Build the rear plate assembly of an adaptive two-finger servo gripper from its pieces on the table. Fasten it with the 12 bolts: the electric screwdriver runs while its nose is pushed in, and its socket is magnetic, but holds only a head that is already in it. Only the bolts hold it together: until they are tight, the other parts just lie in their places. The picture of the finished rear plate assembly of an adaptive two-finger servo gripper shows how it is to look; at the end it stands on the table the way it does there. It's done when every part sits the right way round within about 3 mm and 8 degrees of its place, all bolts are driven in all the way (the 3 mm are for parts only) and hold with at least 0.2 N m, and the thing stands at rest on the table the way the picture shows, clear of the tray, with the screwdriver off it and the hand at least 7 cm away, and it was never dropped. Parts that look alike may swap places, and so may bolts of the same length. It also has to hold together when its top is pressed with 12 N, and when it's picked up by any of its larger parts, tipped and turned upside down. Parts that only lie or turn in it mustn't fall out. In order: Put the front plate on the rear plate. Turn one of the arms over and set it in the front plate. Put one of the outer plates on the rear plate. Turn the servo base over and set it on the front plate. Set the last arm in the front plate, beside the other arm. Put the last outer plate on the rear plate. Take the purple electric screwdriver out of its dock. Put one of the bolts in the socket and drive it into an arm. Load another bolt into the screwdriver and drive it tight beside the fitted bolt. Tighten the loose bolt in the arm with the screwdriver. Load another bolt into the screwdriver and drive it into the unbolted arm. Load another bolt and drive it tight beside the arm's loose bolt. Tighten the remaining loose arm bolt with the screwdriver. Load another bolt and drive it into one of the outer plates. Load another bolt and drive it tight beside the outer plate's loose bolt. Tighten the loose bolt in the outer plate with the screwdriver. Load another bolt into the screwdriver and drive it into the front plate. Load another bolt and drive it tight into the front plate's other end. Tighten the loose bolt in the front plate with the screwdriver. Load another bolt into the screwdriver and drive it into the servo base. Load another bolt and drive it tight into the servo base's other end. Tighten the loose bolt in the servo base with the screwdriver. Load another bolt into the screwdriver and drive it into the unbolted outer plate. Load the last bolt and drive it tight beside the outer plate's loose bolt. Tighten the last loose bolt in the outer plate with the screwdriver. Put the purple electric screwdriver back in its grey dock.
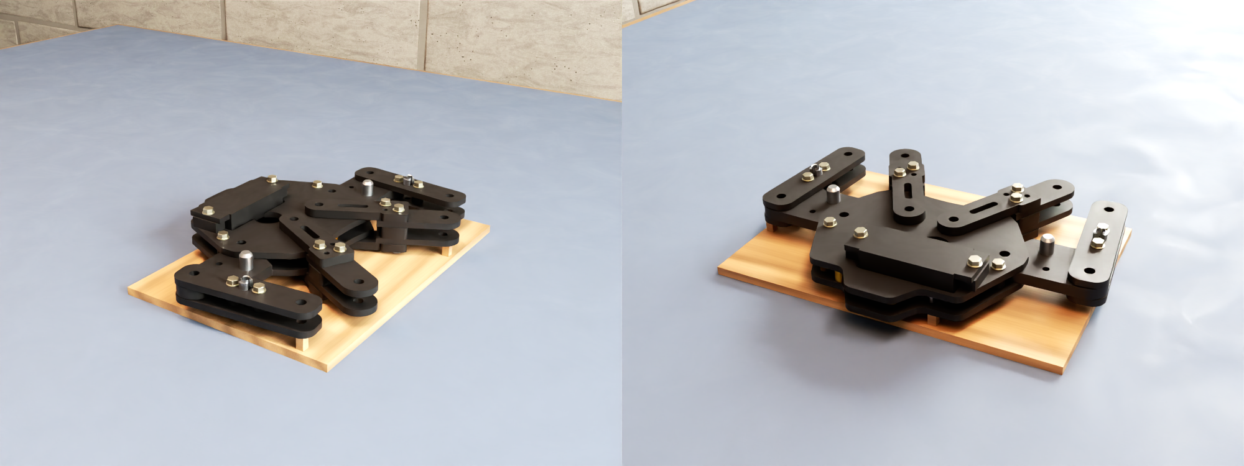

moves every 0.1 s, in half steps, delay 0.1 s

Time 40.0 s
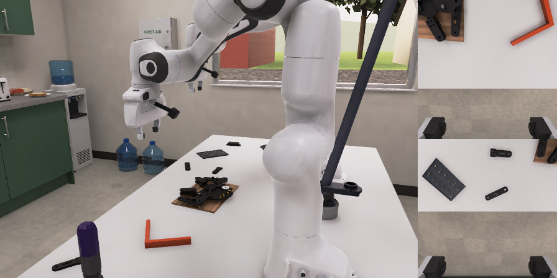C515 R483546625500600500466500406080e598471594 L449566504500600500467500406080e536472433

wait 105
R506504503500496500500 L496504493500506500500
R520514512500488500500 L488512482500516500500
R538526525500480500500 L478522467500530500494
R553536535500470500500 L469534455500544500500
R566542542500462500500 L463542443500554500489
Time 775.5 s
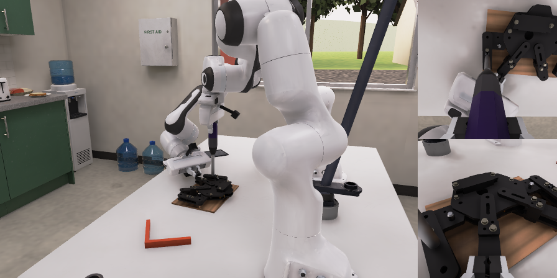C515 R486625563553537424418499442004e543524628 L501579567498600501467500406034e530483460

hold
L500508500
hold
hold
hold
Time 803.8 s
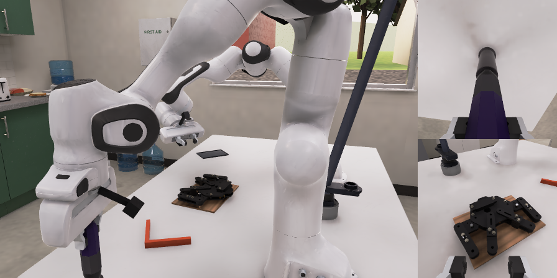C515 R479594578554537424418500442040e551511629 L441586384497600500486500401034e539472412

hold
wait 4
L502502499499500498522
hold
hold
hold
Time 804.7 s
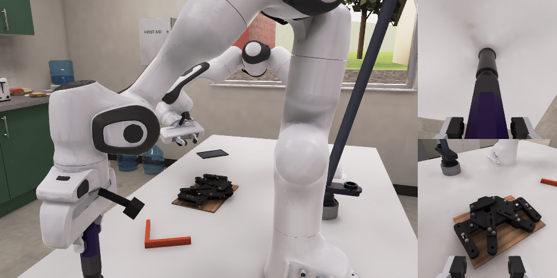C515 R479594578554537424418500442040e551511629 L441586384497600500486500401045e539472412

L500490500
L500472500
L499456498
L499448498
L502450499
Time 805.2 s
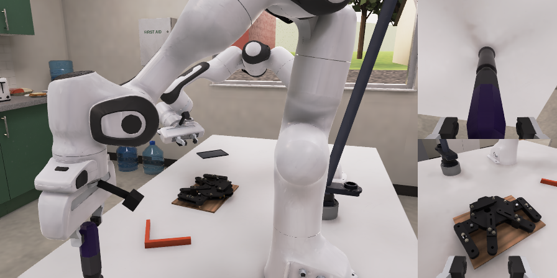C515 R479594578554537424418500442040e551511629 L441581383498600500486500401056e543471411

L502458499
L500470500
L500478500
Re501504506 L500486500
hold
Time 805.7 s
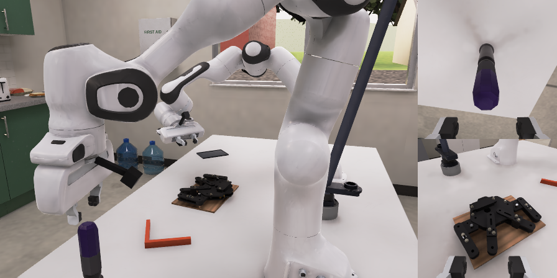C515 R479594578554537424418500442040e551511629 L442571383498600500486500401056e549471410

hold
R499498498
L500500500
hold
hold
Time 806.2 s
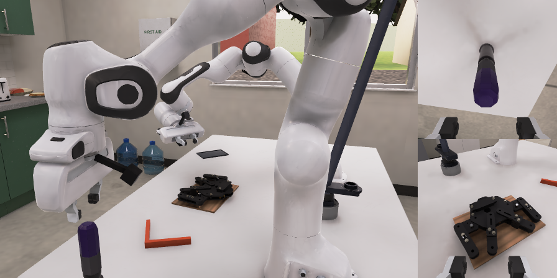C515 R479594578554537424418500442040e551511630 L442570383498600500486500401056e550471410

hold
hold
hold
hold
hold
